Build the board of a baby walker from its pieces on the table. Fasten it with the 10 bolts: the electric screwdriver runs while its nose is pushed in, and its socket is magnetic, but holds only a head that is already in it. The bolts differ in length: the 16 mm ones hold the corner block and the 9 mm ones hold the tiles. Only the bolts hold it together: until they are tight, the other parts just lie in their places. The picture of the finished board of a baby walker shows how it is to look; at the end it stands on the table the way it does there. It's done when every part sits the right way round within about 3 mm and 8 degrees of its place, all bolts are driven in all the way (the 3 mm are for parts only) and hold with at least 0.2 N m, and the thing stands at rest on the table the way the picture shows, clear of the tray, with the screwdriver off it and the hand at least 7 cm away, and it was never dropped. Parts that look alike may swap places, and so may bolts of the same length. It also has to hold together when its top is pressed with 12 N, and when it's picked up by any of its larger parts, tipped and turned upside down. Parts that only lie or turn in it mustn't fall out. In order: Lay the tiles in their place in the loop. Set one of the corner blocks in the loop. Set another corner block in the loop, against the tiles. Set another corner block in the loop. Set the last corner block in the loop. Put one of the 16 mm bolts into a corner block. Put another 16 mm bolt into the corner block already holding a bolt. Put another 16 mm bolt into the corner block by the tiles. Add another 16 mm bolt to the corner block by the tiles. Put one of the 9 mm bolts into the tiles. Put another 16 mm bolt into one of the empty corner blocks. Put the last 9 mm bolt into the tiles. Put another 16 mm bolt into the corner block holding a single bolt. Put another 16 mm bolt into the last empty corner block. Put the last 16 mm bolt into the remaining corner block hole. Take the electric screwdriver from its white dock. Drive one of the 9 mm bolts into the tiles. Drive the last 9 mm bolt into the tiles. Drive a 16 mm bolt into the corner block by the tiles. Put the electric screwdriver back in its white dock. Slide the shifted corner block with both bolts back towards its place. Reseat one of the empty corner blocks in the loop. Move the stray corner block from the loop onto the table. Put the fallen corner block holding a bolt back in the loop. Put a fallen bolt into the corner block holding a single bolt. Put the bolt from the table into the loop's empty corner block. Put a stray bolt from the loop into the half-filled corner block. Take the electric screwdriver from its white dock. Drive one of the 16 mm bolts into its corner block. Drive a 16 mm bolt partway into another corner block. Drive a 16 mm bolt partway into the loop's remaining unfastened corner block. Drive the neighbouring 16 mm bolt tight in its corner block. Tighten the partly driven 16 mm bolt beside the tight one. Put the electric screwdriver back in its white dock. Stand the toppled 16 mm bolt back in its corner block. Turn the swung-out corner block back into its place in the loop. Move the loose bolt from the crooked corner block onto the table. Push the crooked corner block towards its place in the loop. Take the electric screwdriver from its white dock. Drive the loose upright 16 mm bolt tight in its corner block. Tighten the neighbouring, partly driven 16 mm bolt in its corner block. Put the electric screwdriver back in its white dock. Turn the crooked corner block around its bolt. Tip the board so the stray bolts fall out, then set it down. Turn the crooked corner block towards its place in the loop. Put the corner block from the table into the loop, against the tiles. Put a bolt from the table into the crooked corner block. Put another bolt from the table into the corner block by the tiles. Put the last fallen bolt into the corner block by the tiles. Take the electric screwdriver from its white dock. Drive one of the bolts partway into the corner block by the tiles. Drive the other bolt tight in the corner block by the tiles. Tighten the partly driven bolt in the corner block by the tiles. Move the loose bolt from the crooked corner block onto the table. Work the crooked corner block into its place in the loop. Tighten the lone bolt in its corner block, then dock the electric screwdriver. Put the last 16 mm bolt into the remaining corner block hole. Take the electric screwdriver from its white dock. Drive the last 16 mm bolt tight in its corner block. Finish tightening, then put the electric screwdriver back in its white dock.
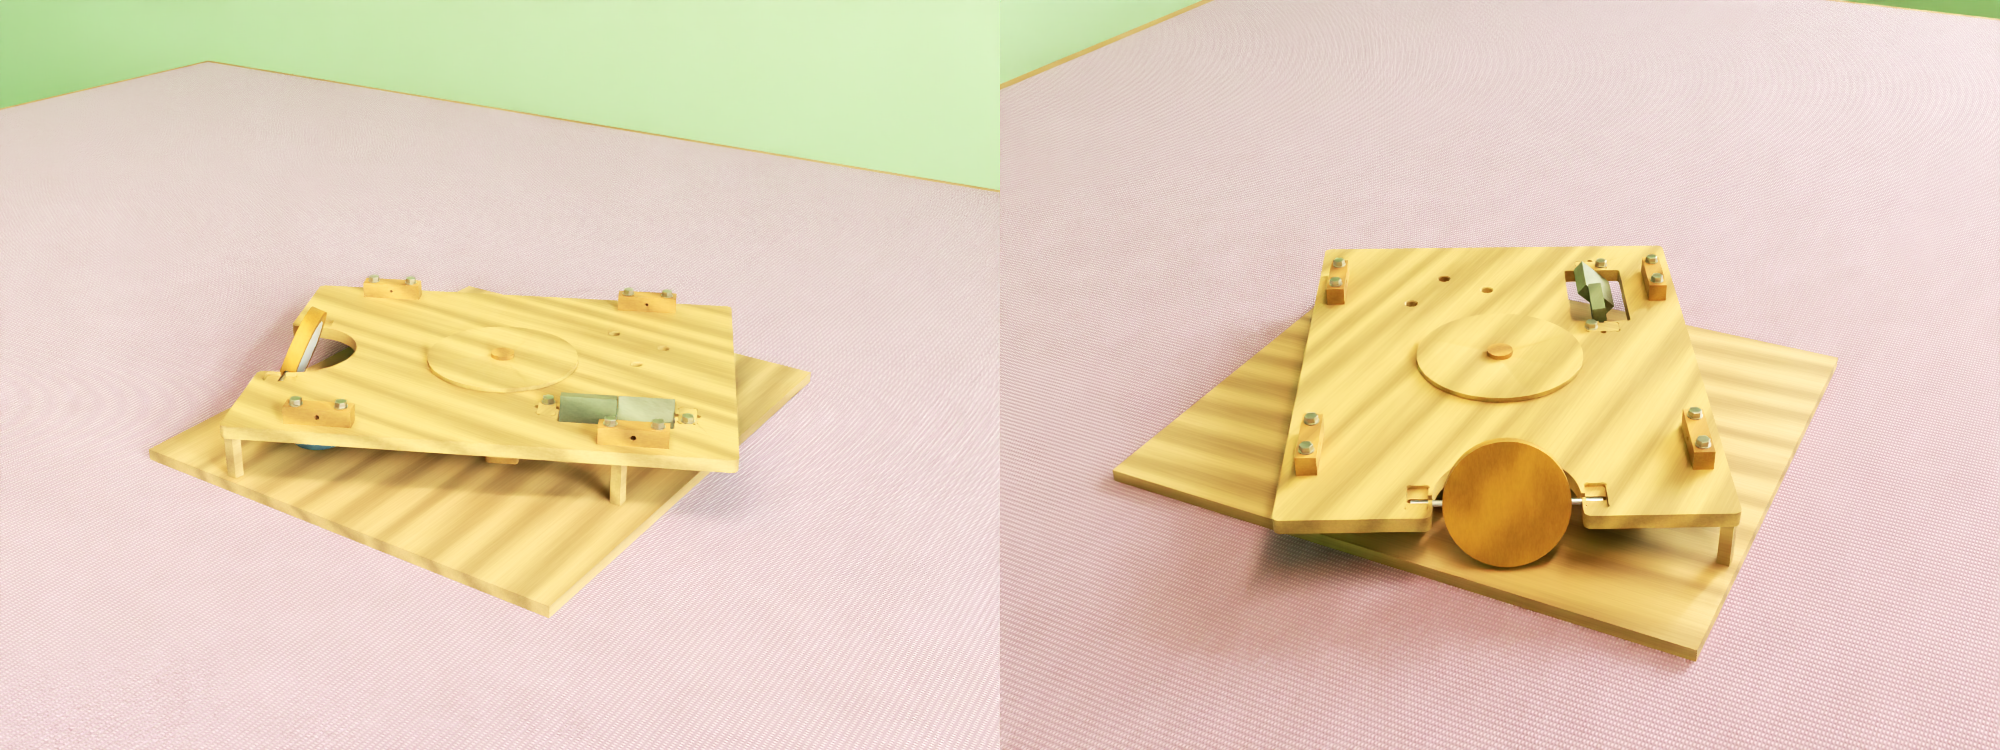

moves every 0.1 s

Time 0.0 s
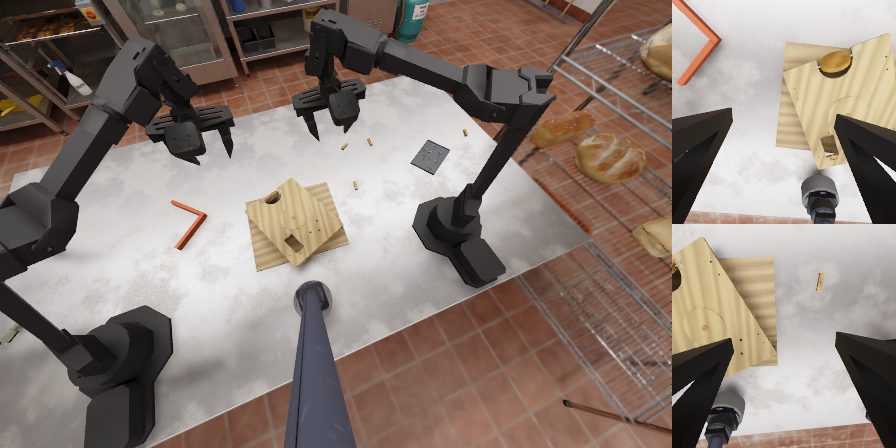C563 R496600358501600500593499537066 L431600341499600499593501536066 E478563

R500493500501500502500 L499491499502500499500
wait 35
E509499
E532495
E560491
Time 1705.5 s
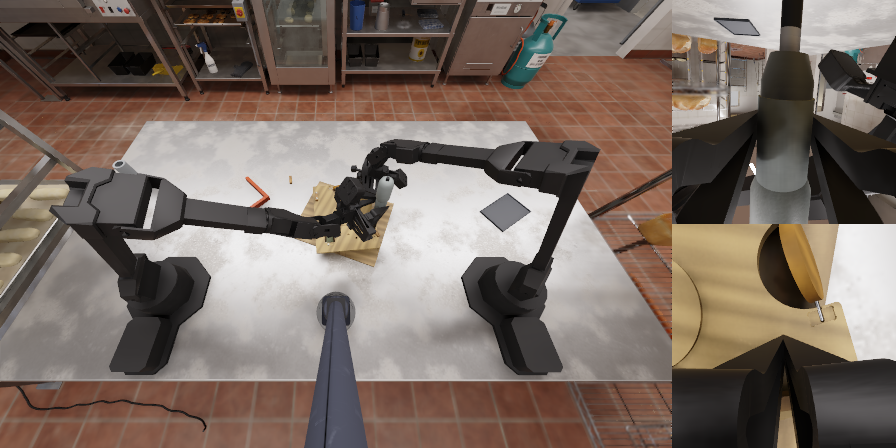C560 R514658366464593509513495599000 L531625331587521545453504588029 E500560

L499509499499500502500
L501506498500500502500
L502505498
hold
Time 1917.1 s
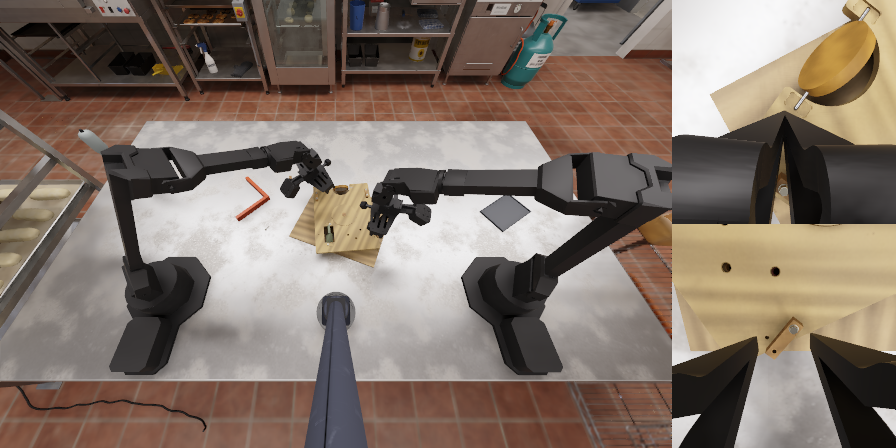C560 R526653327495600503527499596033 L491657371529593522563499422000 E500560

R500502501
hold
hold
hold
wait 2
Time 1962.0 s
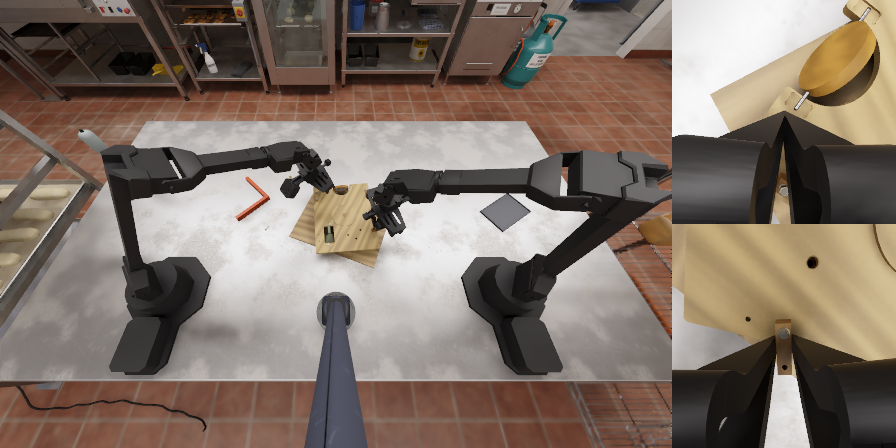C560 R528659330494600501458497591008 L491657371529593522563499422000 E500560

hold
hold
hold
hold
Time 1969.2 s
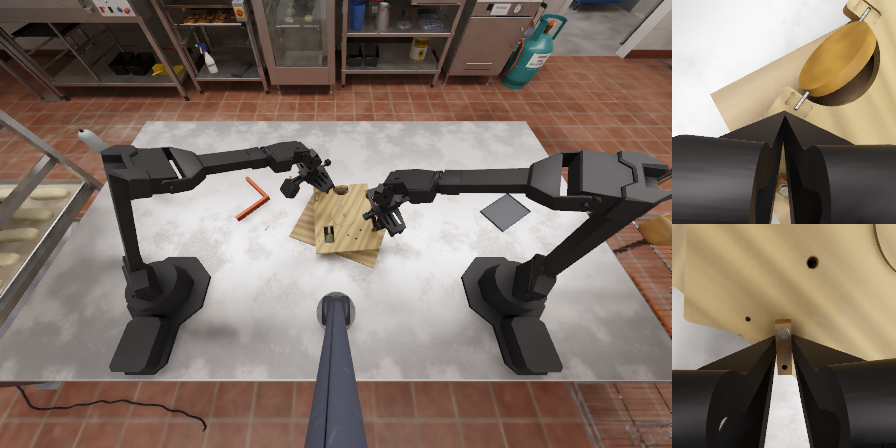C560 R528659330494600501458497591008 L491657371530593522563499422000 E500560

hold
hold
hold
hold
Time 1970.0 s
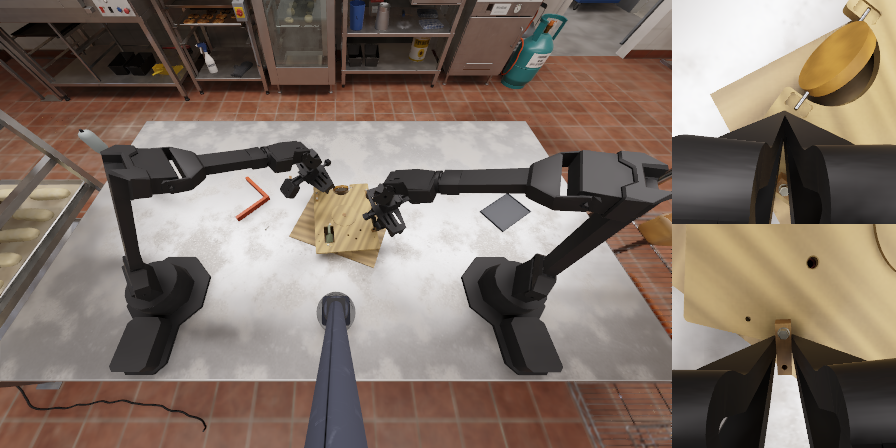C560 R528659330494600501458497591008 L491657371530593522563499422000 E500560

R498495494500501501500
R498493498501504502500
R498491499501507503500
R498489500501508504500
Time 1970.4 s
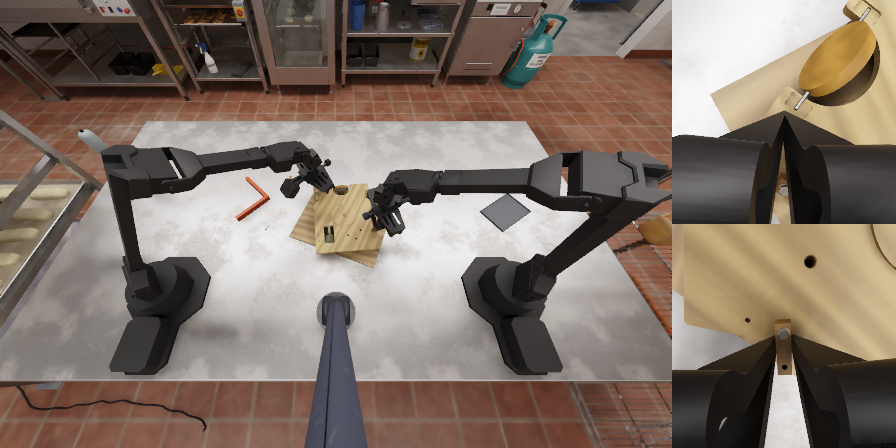C560 R528659330494600501462497592008 L491657371530593522563499422000 E500560

R497489500501508504500
R497489500501509503500
R497488499501509503500
R497488499501510503500
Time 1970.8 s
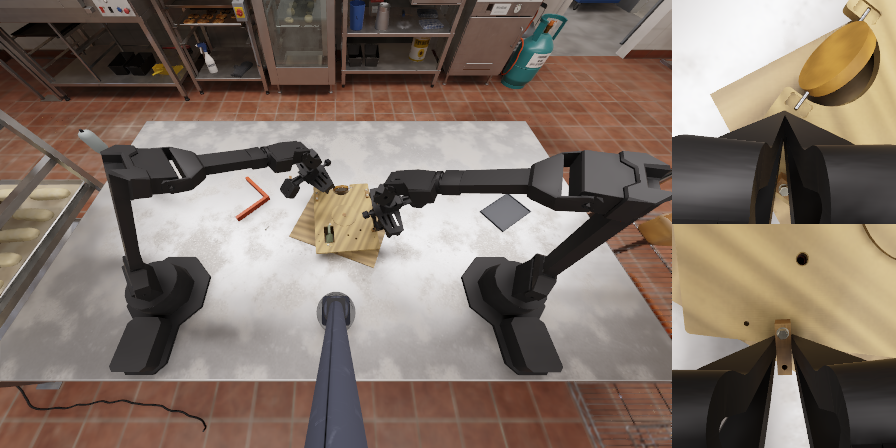C560 R528659330494600501472497596008 L491657371530593522563499422000 E500560

R497488499501509503500
R497488499501509504500
R497489499501509504500
R497489499501509504500
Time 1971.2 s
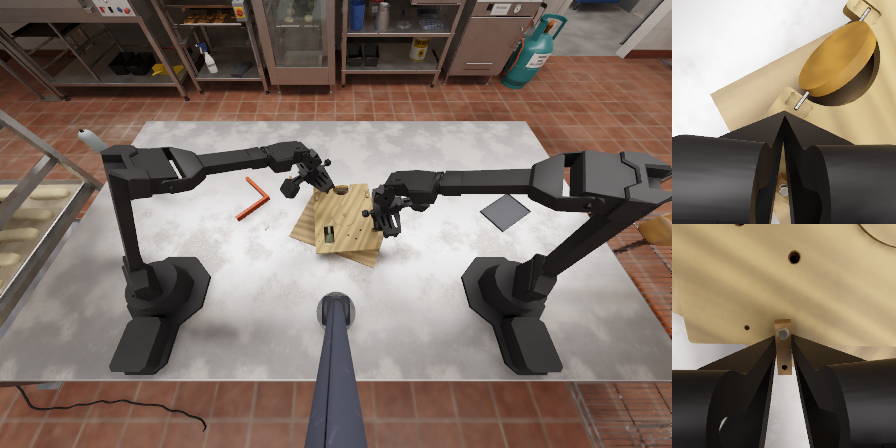C560 R528658330494600502482497598008 L491657371530593522563499422000 E500560

R497489499501509504500
R497489499501509503500
R497489500501509503500
R497489500501509503500
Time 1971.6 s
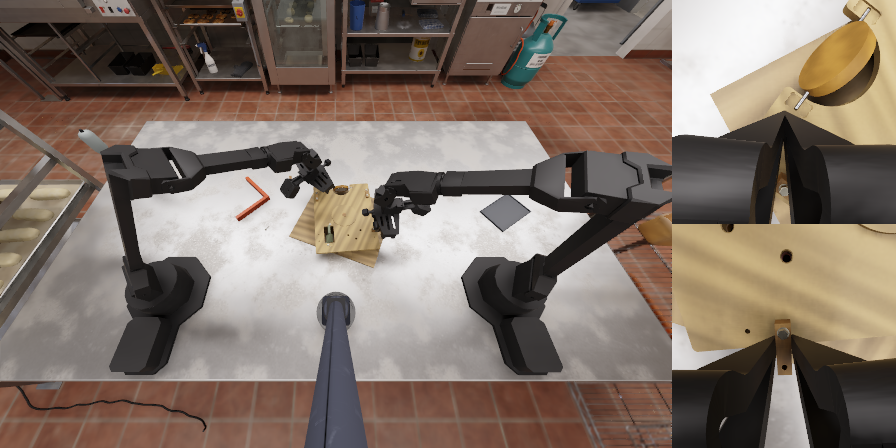C560 R528658329493600502493498600008 L491657371530593522563499422000 E500560

R497489500501509503500
R497489500501509503500
R497489500501509503500
R497489500501509504500
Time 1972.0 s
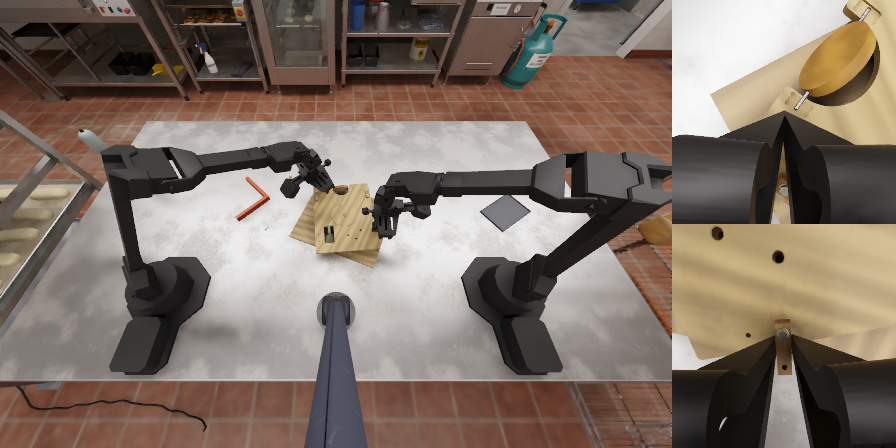C560 R528658329493600502503498600008 L491657371530593522563499422000 E500560

R497489500501510504500
R497489500501509504500
R497489500501508503500
R497489500502506503500
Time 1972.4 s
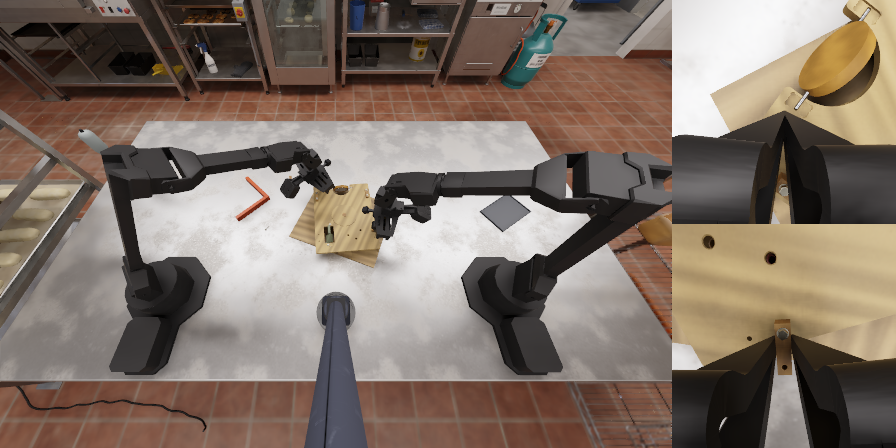C560 R528658329493600502513499599008 L491657371530593522563499422000 E500560

R497489500502504503500
hold
hold
hold
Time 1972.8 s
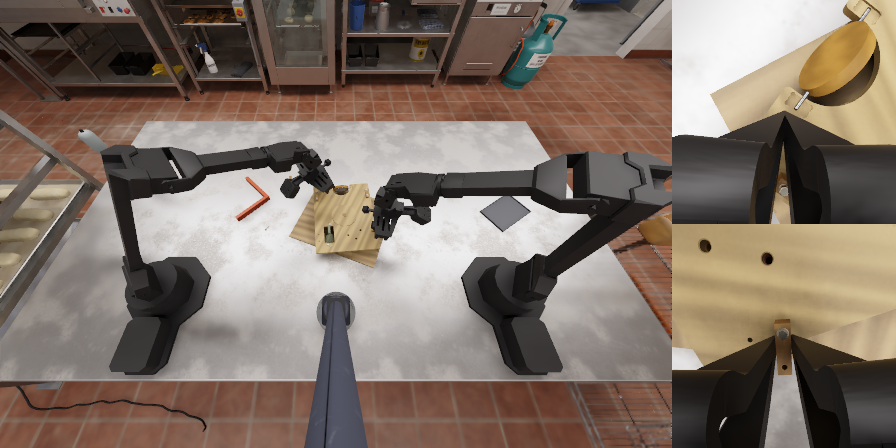C560 R528658328493600503517498599008 L491657371530593522563499422000 E500560

hold
hold
hold
hold
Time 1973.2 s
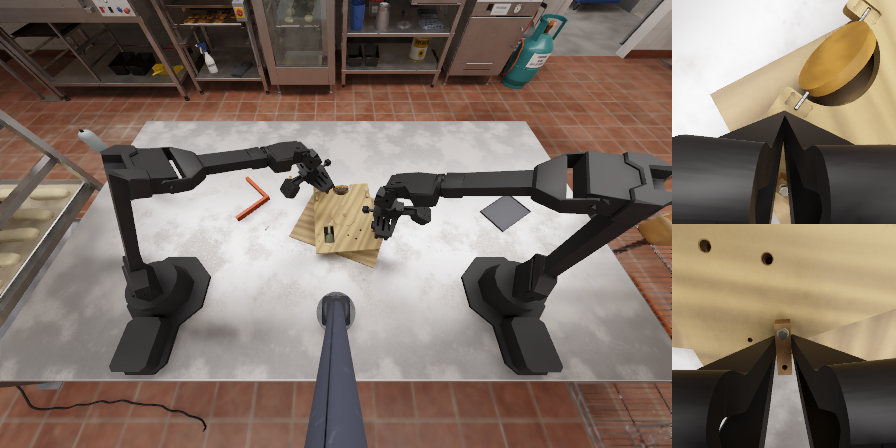C560 R528658328493600503517498599008 L491657371530593522563499422000 E500560

hold
hold
hold
hold
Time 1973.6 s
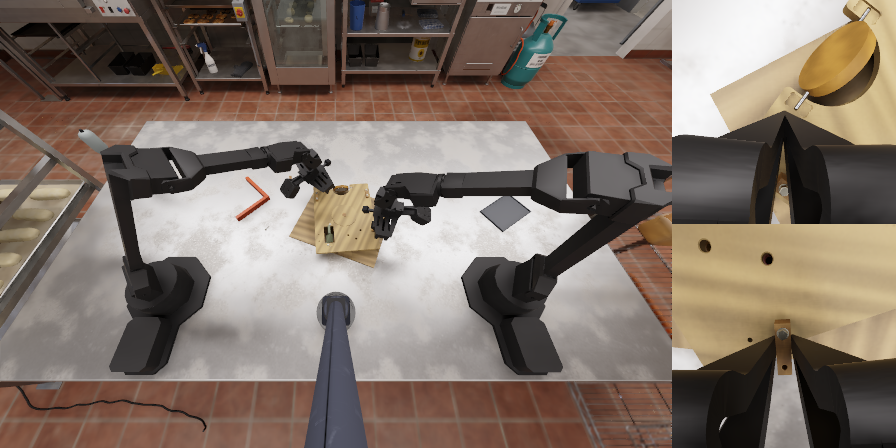C560 R528658328493600503517498599008 L491657371530593522563499422000 E500560

hold
hold
hold
hold
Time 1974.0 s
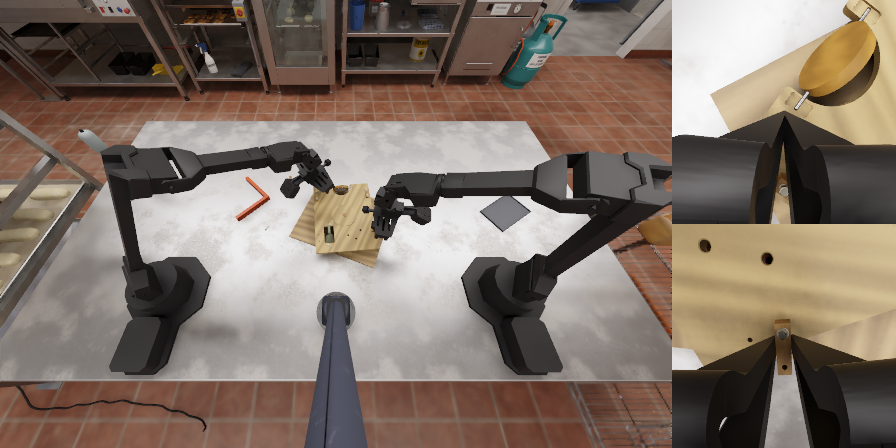C560 R528658328493600503517498599008 L491657371530593522563499422000 E500560

hold
hold
hold
hold
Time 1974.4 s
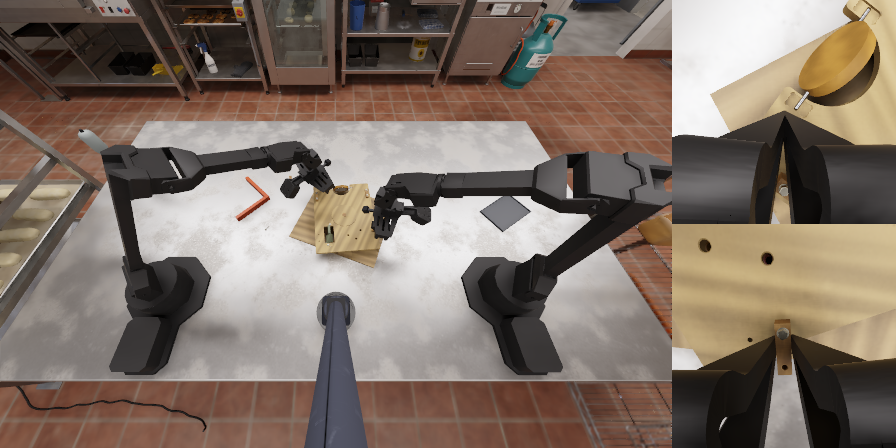C560 R528658328493600503517498599008 L491657371530593522563499422000 E500560

hold
hold
hold
hold
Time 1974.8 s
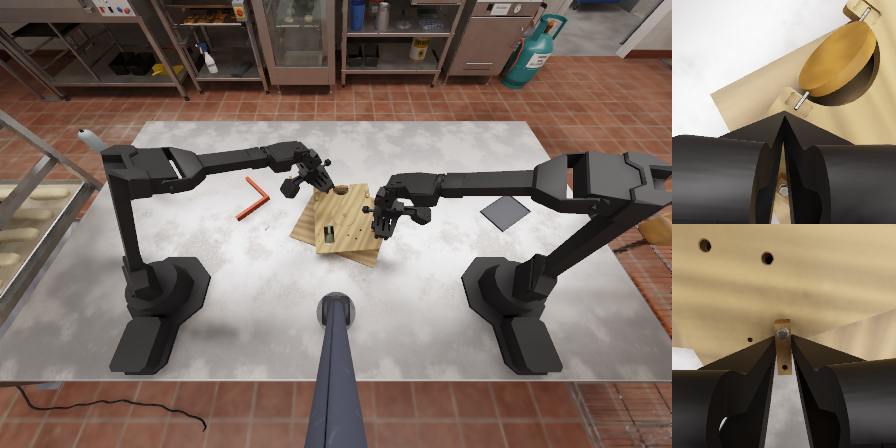C560 R528658328493600503517498599008 L491657371530593522563499422000 E500560

hold
hold
hold
hold
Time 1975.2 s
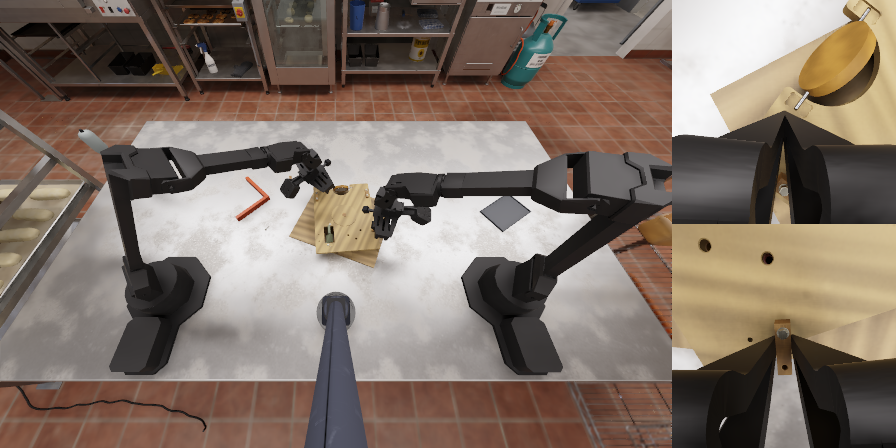C560 R528658328493600503517498599008 L491657371530593522563499422000 E500560

hold
hold
hold
hold
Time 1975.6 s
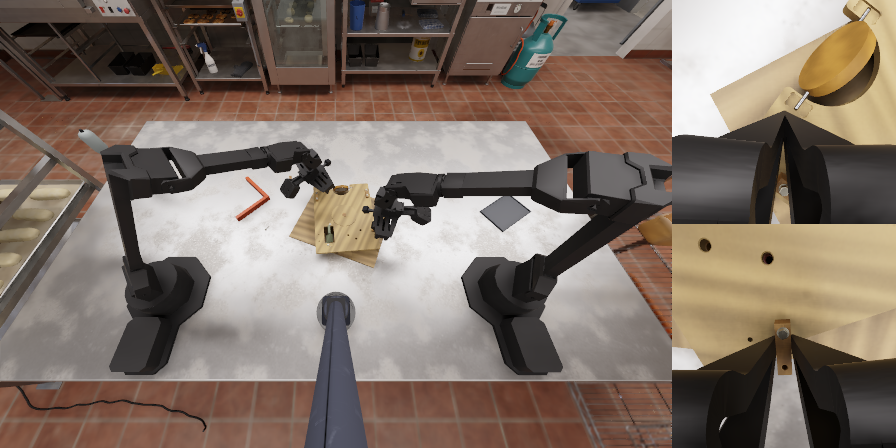C560 R528658328493600503517498599008 L491657371530593522563499422000 E500560

hold
hold
hold
hold
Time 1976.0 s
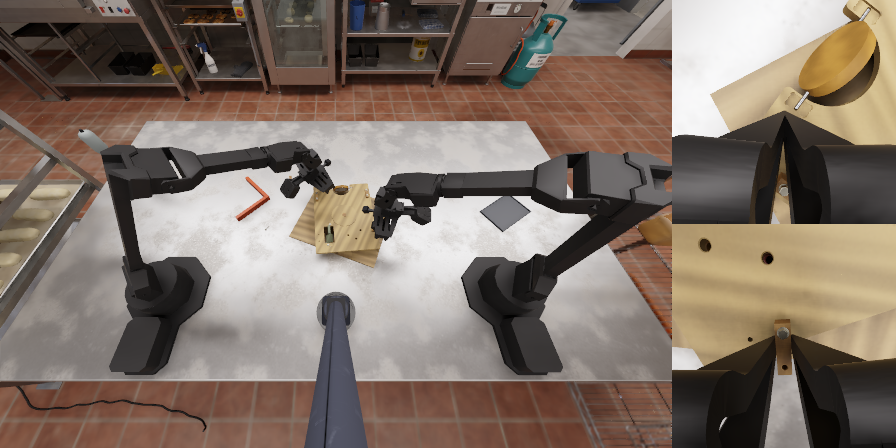C560 R528658328493600503517498599008 L491657371530593522563499422000 E500560

hold
hold
hold
hold
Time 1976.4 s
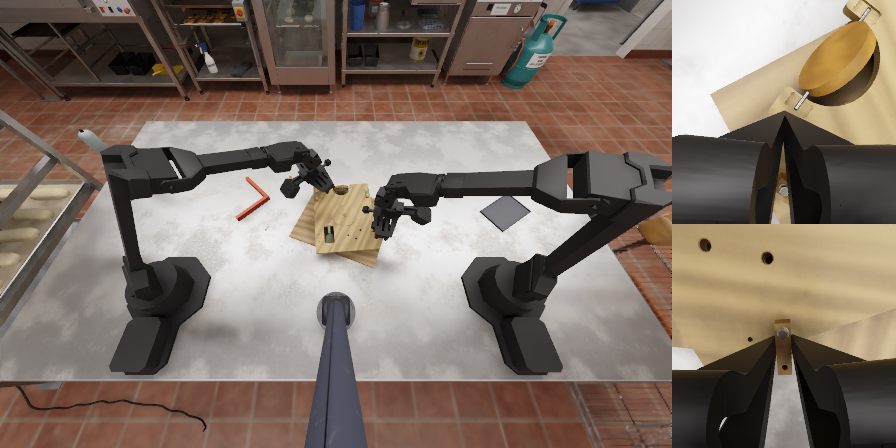C560 R528658328493600503517498599008 L491657371530593522563499422000 E500560

hold
hold
hold
hold
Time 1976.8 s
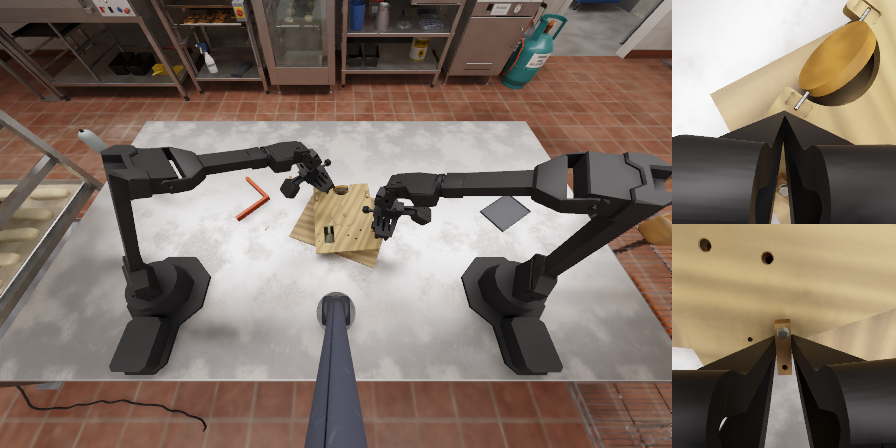C560 R528658328493600503517498599008 L491657371530593522563499422000 E500560

hold
hold
hold
hold
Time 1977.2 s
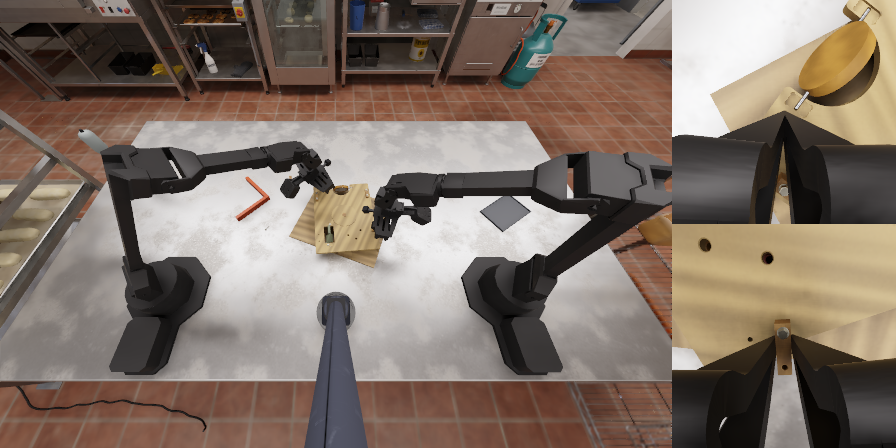C560 R528658328493600503517498599008 L491657371530593522563499422000 E500560

hold
hold
hold
hold
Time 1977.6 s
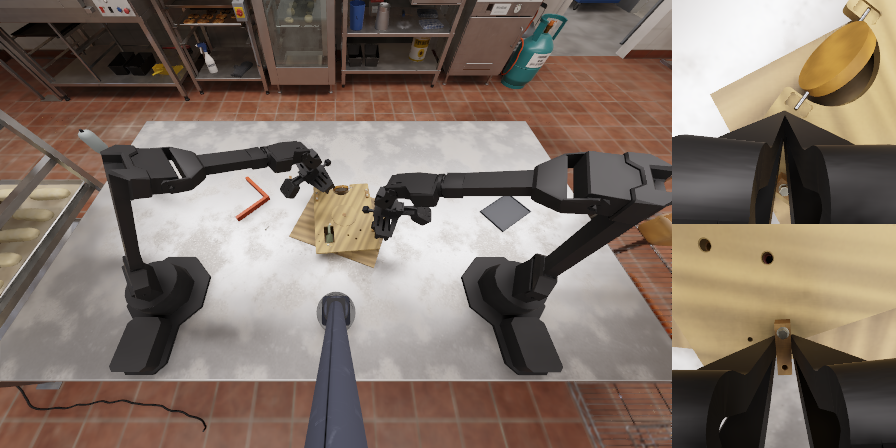C560 R528658328493600503517498599008 L491657371530593522563499422000 E500560

hold
hold
hold
hold
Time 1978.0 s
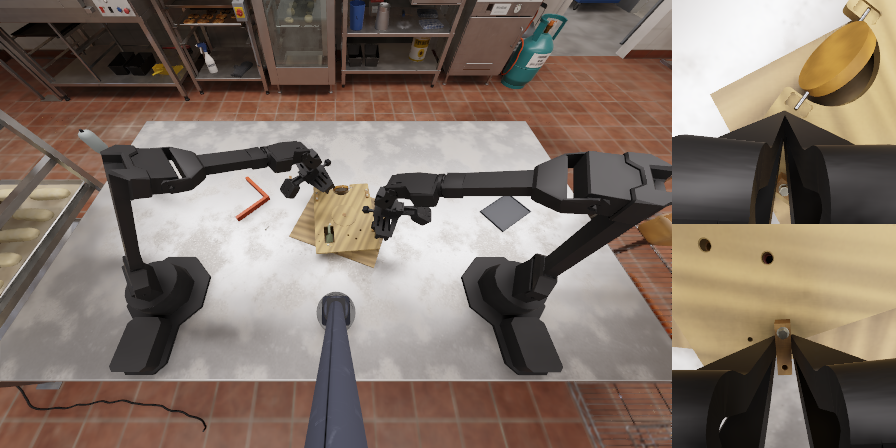C560 R528658328493600503517498599008 L491657371530593522563499422000 E500560

hold
hold
hold
hold
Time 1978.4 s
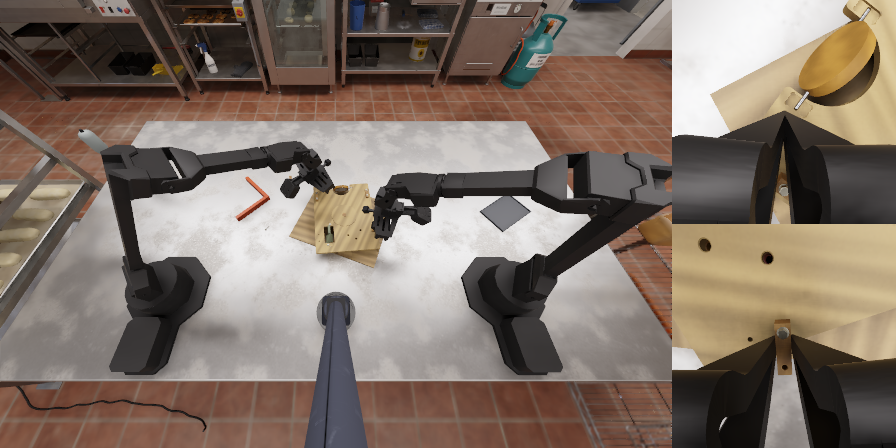C560 R528658328493600503517498599008 L491657371530593522563499422000 E500560

hold
hold
hold
hold
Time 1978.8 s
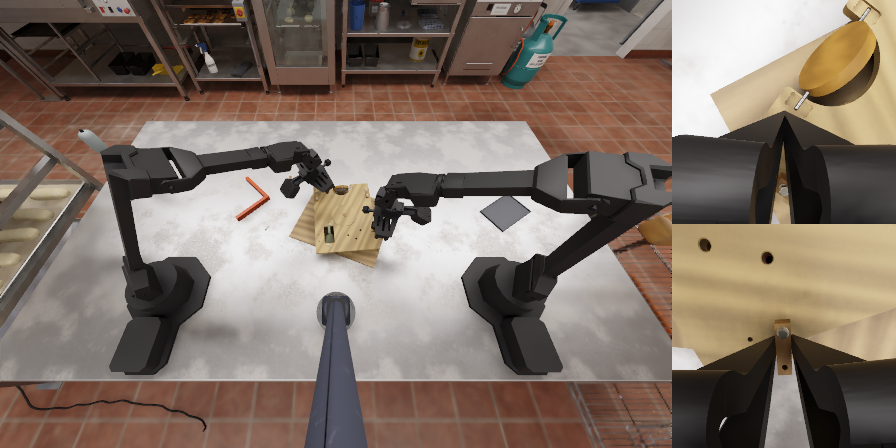C560 R528658328493600503517498599008 L491657371530593522563499422000 E500560

hold
hold
hold
hold
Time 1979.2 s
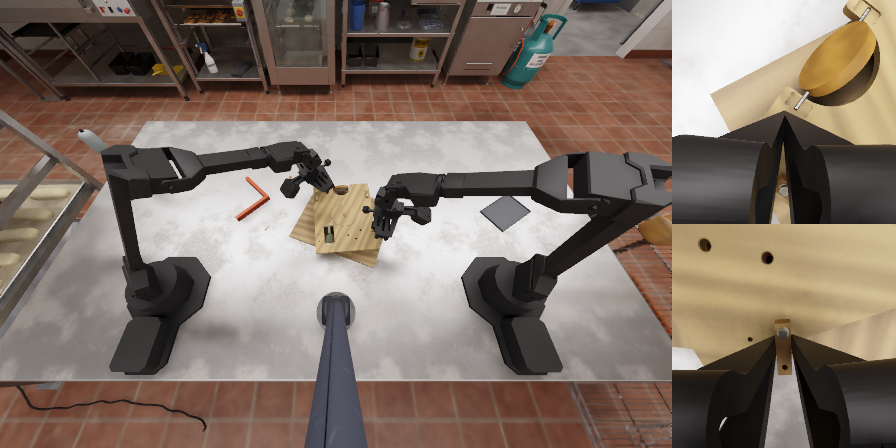C560 R528658328493600503517498599008 L491657371530593522563499422000 E500560

hold
hold
hold
hold
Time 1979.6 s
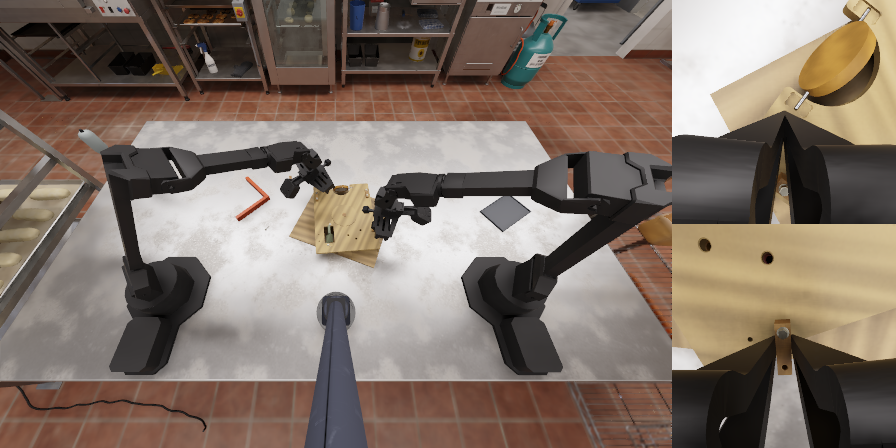C560 R528658328493600503517498599008 L491657371530593522563499422000 E500560

hold
hold
hold
hold
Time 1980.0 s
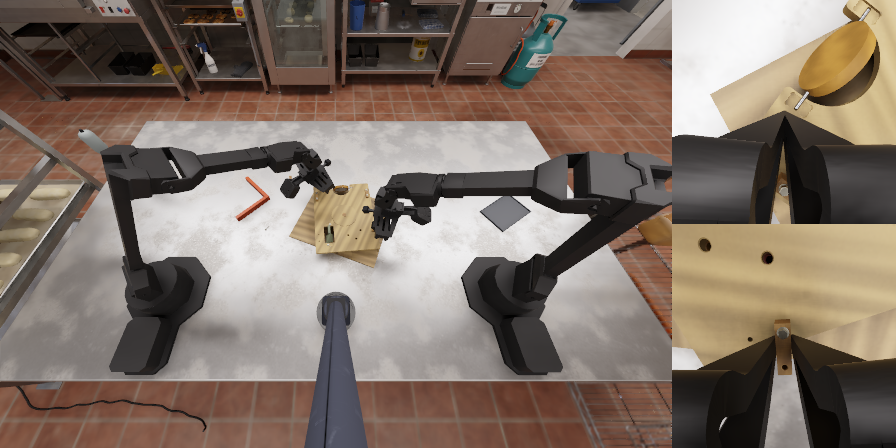C560 R528658328493600503517498599008 L491657371530593522563499422000 E500560

hold
hold
hold
hold
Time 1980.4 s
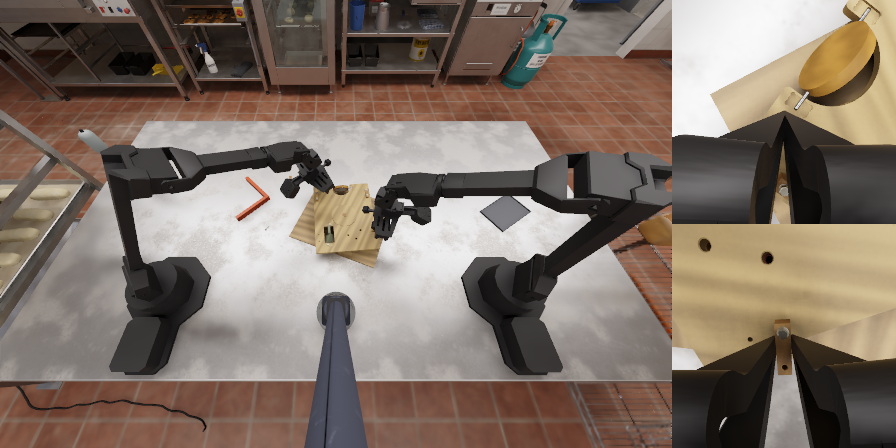C560 R528658328493600503517498599008 L491657371530593522563499422000 E500560

hold
hold
hold
hold
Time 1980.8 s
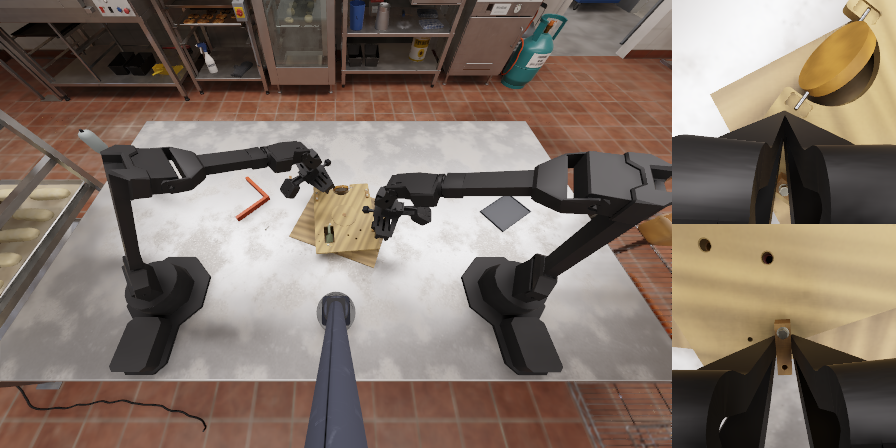C560 R528658328493600503517498599008 L491657371530593522563499422000 E500560

hold
hold
hold
hold
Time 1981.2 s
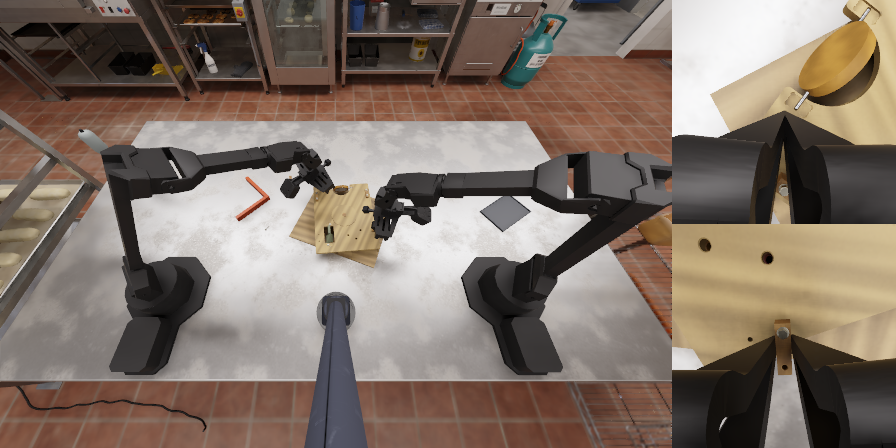C560 R528658328493600503517498599008 L491657371530593522563499422000 E500560

hold
hold
hold
hold
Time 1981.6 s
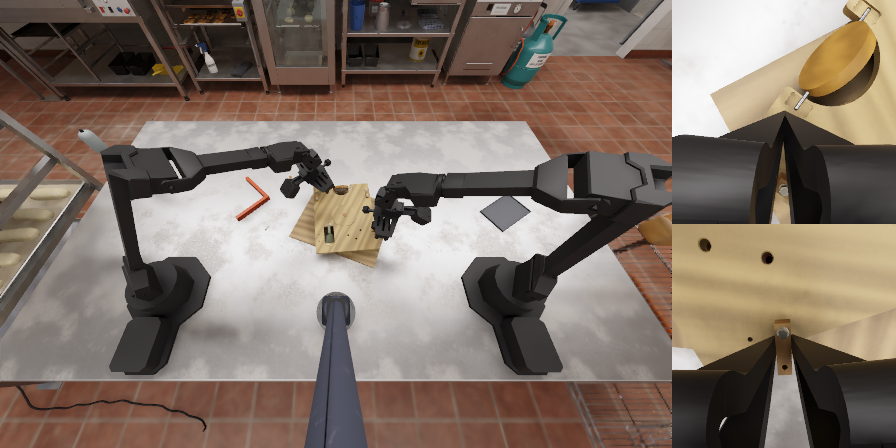C560 R528658328493600503517498599008 L491657371530593522563499422000 E500560

hold
hold
hold
hold
